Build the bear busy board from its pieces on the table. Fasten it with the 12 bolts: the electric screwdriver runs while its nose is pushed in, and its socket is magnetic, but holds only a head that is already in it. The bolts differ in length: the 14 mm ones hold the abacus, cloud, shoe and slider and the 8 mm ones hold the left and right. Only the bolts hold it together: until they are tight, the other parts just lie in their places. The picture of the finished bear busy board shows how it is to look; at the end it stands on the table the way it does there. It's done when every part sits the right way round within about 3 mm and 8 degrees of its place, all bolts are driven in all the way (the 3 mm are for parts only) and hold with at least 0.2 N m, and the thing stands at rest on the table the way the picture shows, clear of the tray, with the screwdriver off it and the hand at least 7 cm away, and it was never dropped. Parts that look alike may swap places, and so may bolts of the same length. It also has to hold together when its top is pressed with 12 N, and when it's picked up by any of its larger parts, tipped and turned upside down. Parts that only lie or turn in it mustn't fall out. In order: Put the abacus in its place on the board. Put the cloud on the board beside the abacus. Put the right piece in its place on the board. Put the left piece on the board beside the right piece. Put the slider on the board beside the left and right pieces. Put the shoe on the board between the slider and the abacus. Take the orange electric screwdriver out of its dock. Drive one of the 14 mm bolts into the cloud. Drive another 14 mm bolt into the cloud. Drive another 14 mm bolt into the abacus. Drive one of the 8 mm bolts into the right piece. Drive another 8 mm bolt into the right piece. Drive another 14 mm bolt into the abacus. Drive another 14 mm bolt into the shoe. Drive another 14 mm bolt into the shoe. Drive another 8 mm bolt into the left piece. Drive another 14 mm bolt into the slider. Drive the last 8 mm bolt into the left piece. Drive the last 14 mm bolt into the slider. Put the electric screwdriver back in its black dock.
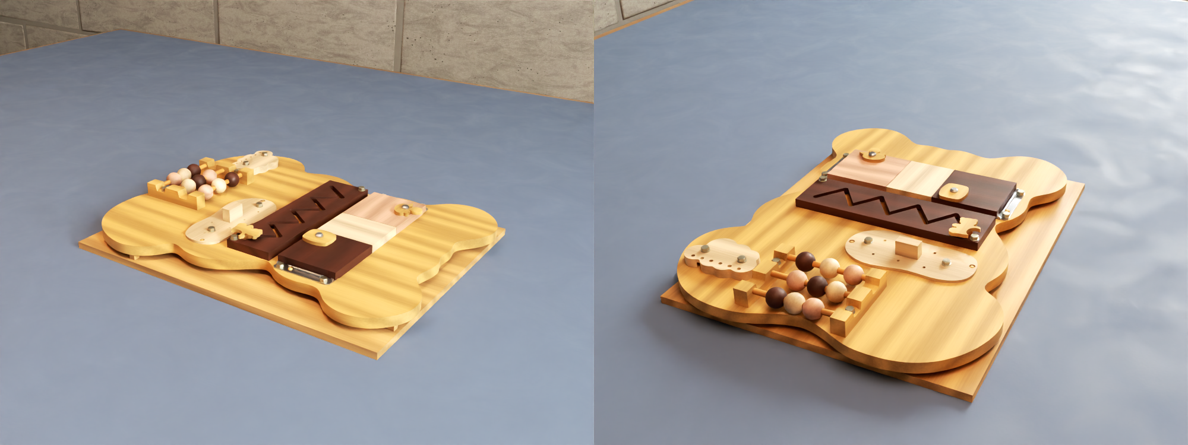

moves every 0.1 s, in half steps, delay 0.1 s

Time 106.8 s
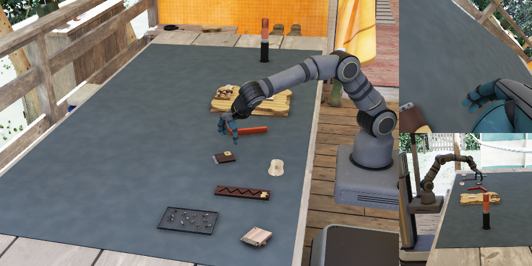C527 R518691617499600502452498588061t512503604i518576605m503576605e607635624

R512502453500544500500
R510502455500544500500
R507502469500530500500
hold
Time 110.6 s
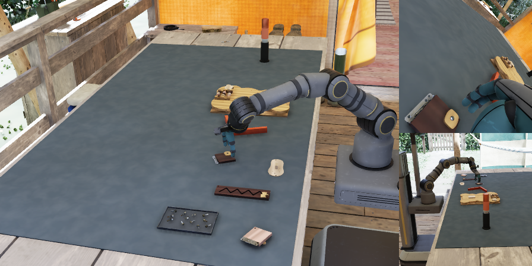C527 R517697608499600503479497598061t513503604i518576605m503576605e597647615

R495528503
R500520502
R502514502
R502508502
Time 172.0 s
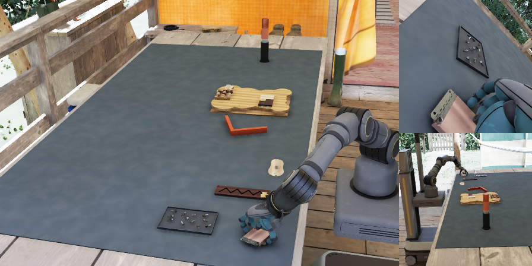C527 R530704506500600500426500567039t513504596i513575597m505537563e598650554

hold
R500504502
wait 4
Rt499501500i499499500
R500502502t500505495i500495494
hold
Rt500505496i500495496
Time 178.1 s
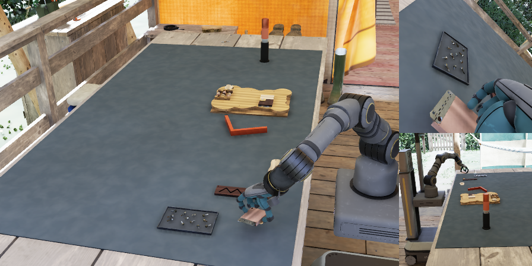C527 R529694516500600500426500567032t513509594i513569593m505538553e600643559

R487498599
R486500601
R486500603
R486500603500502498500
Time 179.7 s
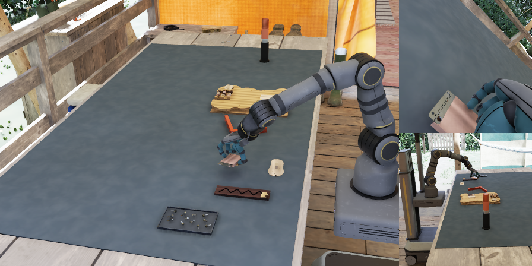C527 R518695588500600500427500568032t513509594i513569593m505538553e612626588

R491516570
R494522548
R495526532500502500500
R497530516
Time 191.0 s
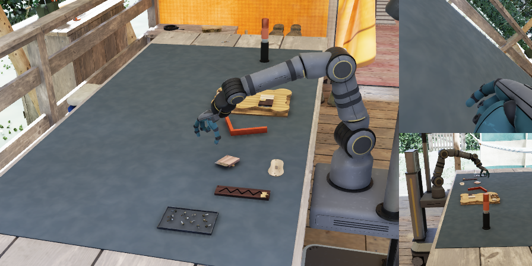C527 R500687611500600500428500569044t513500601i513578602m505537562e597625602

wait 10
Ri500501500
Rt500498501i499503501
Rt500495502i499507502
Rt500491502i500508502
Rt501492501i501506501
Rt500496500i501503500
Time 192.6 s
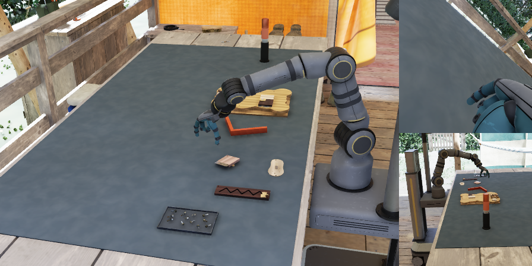C527 R500687611500600500428500569053t513495603i512586604m505537562e597625602

Rt500498500
Ri500501500
Rt500499500
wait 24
Rt500505501i500498500
R503494497499488494500t500511501i500493501
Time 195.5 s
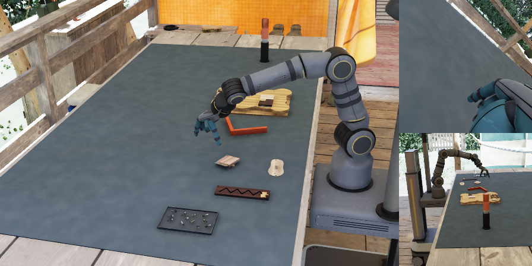C527 R500687611500600500428500569060t513490603i513589604m505537562e597625602

R508488490501474488500t500515501i500488501
R512482484499462484500t500513500i500485501
R514482483500460482500t500512500i500486501
R514484483500458482500t500513500i500487500
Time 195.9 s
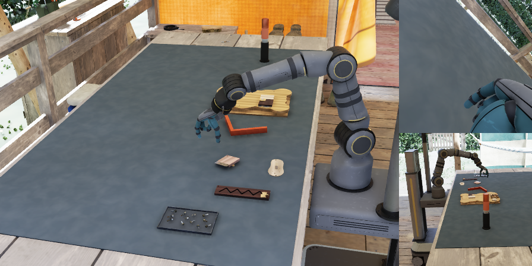C527 R501685609508600501417506556037t513506605i513574605m505537562e598625602

R514488483500460480500t500514500i500489500
R512494482500460480500t500511500i500488500
R510498482500460480500t500509500i500492500
R508500481500460480500t500505499i500492499
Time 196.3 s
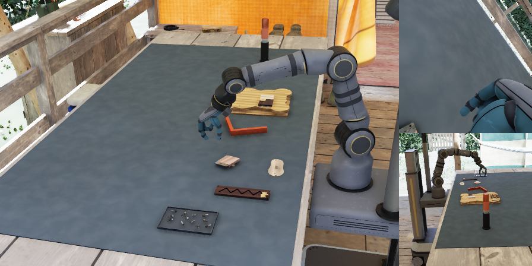C527 R504684606519598505407517534015t513520605i513559606m505537562e598625603

R506500483501460478500t501517495i502481494m500500498
R506502481501460478500t502526489i504473488m500500497
R504502482499460477500t502520492i503480491
R503502484499462475500t499490503i498512504m500500502
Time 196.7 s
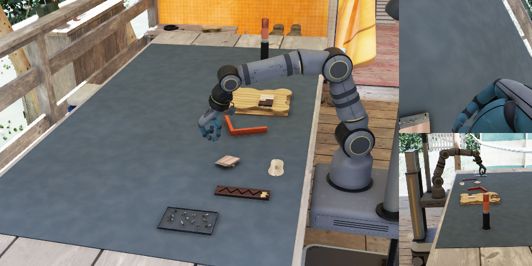C527 R506684603530595512405529510000t513535601i515542601m505537560e595626603

R501502484501462476500
R499502484501462476500
R499502484501462476500
R497504485501462476500t500498501
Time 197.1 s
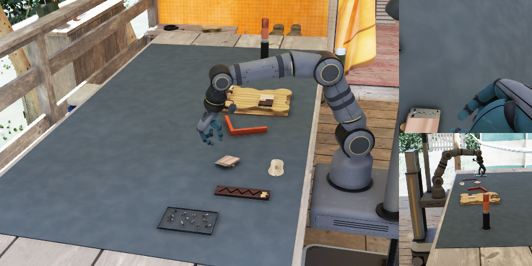C527 R506684600540589521411543487007t513526604i513553605m505537562e589628603

R495504485503462476500
R493506484503462476500
R493506484503462476500
R491510486503462476500
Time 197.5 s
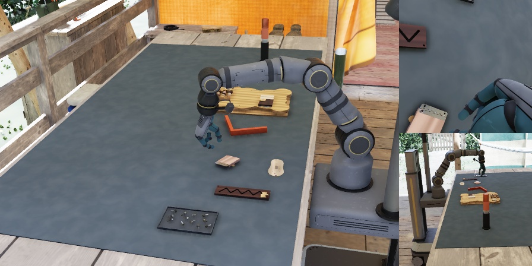C527 R505684597547582533424556468009t513524605i513554605m505537562e581633602

R490516488503462476500
R490522488505462477500
R490522488505462477500
R494516491504472482500
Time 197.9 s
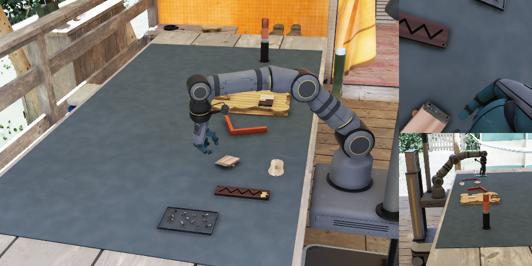C527 R504687595549574546443567453009t513524605i513554605m505537562e572640601

hold
hold
hold
hold
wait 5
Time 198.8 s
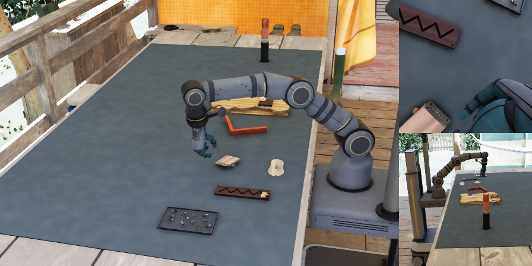C527 R503689594549570552452571449009t513524605i513554605m505537562e567645599

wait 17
R502500500
R514512493
R532528482
R543540479
R543542481
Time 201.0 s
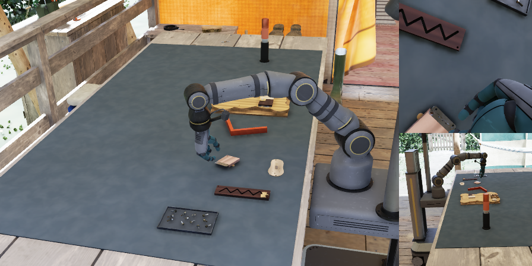C527 R506692592549570552452571449009t513524605i513554605m505537562e570642599

R529536488498500502500
R516530493
R506522499
R503514503
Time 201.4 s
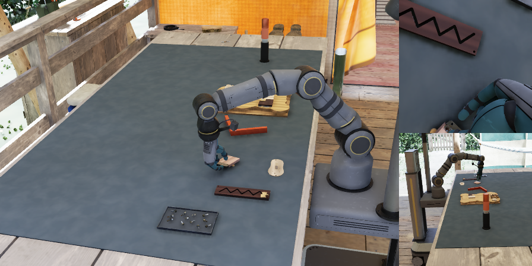C527 R511698590548571551451571449009t513524605i513554605m505537562e575637599

R505506507
R508502510
R510500512
R512500513
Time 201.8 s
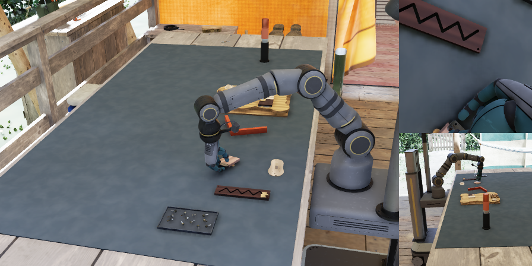C527 R512700591548571551451570448009t513524605i513554605m505537562e576637600

R512500513
R510498512
R506498509
hold
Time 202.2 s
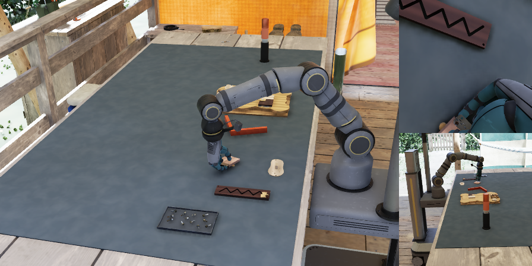C527 R514700593548571551451570448009t513524605i513554605m505537562e578635601

hold
hold
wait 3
R502500502
R502498502t500503500i500499501
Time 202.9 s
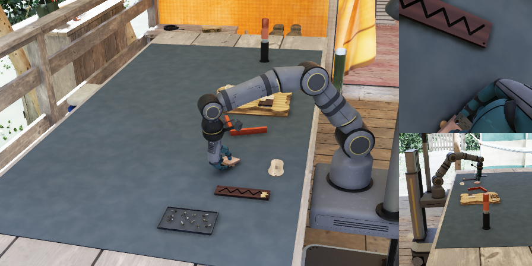C527 R514700593548571551451570448009t513524605i513554605m505537562e578635601

R502490502i500499500
R502480502t500506499i500497499m500500498
R503476503t500505499i500496499m500500497
R505474505
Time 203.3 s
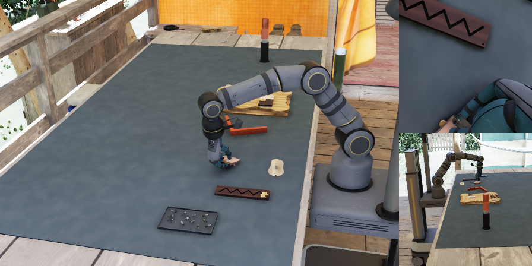C527 R515698593548571551451570448003t513528604i513552605m505537561e578635601

R505476507m500500497
R506478509t500502500i500499500
R508482510i500499500
R508484510498500502500i500499500m500500499
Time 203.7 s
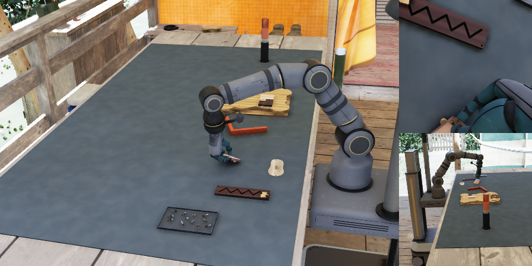C527 R516694594548571551451570448000t513531604i513550605m505537558e580634601

R512484513490500508500t500502500i500498500
R513482517480500518500
R516482520472500525500
R518482522467500530500t500502499i500498499
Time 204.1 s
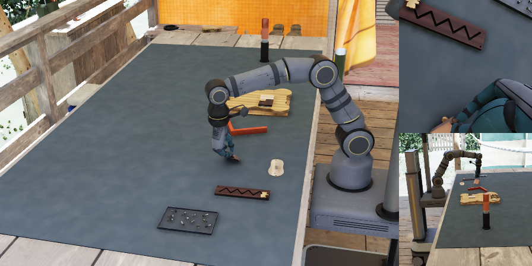C527 R518691597543578545447562443000t513533604i513548605m505537557e585630603

R520486523467500532500
R519488525467500532500
R519490525467500532500i500499500
R519490525465500529500
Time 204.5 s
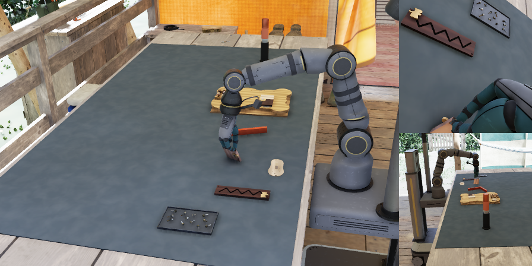C527 R521689600526593528437538432000t513535603i514547604m505537557e599625606

R521492525465500529500
R521496527465500531500
R521498527465500531500
R521500525465500531500
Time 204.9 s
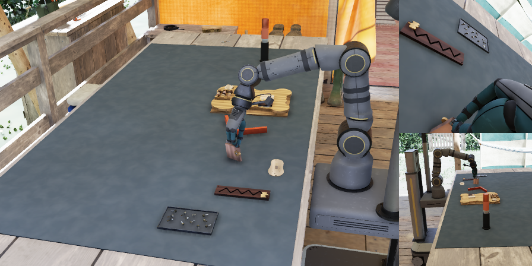C527 R524688603507600506432509427000t513535603i514546604m505537557e610623605

R519502525467500530500
R520504523467500530500
R521506525465500529500
R522508523465500531500
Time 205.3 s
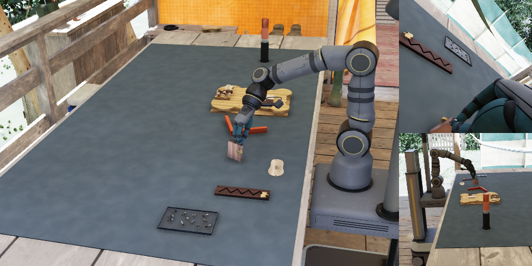C527 R527689607487598485433481428000t513535603i514546604m505537557e616622605

R521510525465500531500
R520512523467500532500
R518516522467500532500
R516516520467500532500
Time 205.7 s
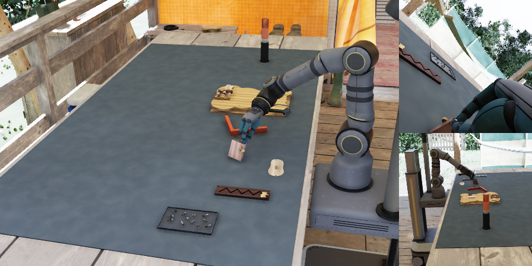C527 R531690610468588465440453436000t513535603i514546604m505537557e615622607

R516520522467500530500
R516520520467500528500
R514524519477500520500
R513526515
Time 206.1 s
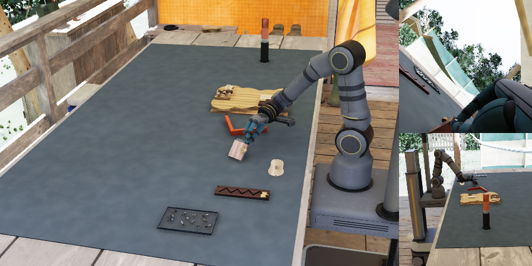C527 R533693614453572448451430448000t513534603i514546604m505537557e606624612

R512530513498500502500
R509532508503500497500t500501500
R503526505t500499500i500501500m500500501
R500518502t500495501i499504501m500500502
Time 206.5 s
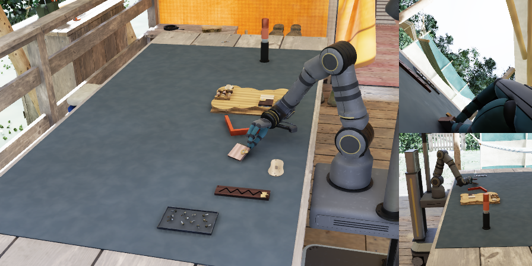C527 R535699616452570447452428449000t513533604i514548605m505537557e601625616

R499508504t500492501i499506501
R505502507m500500502
R508500510m500500502
R510498512m500500502
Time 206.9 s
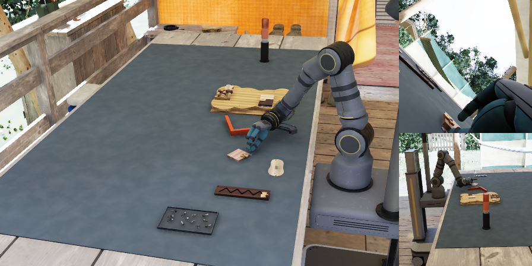C527 R536700616452570448452429449006t513526604i513553605m505537560e600626617

R510498512m500500502
R508492510
R505474507
R503454503
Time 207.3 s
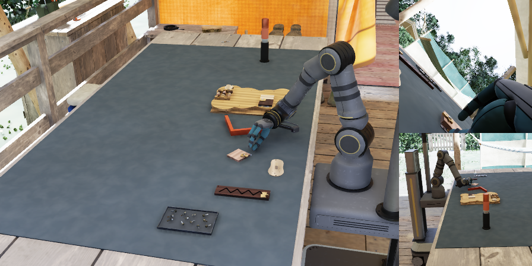C527 R537699618452570448451429449007t513525605i513554606m505537562e600626617

R502438500
R500434500
R500452500
hold
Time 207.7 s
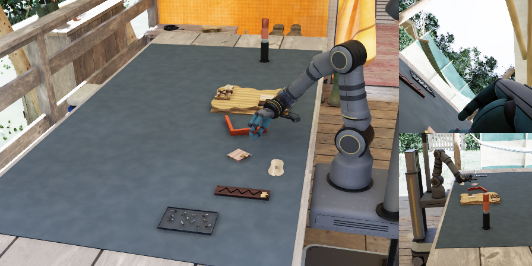C527 R538689618452571448451429449007t513525605i513554606m505537562e607624613

hold
hold
hold
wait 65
B494495500
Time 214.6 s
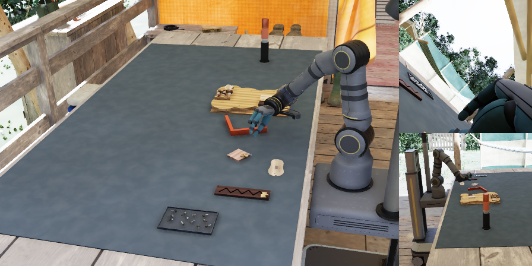C527 R538687618452570448452429449007t513525605i513554606m505537562e609623612

B483488500
B476483500
B479485500
B490492500
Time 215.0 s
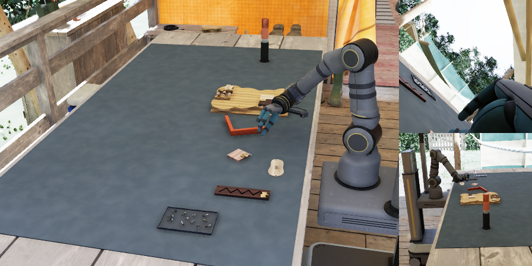C527 R546687622452570448452429449007t513525605i513554606m505537562e616623615

hold
hold
hold
hold
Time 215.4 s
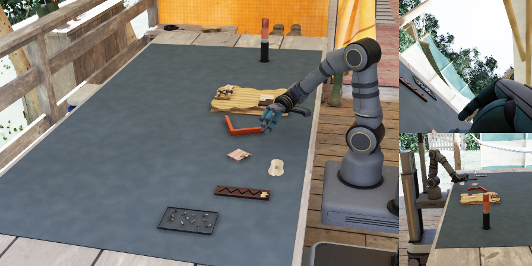C527 R548687622452570448451429449007t513525605i513554606m505537562e619623616

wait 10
R500496500
R500484500e500484500
R500468502e500468500
R500452502e498450502
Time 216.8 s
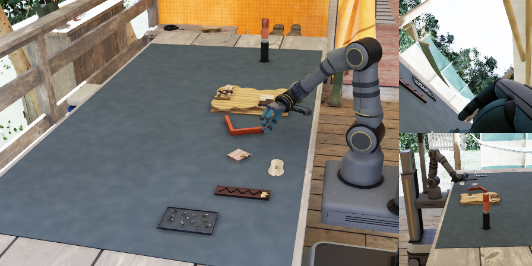C527 R548685622452570448452429449007t513525605i513554606m505537562e619623616

R498442502e498440502
R498432500e498428502
R500426500e497420503
R500422500e495412505
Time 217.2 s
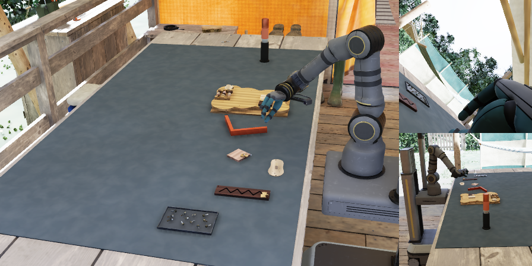C527 R548674622452570447452429449007t513525605i513554606m505537562e620613615

R500426500e491408506
R500432500e486408509
R500444500e483412511
R500458500e481424512
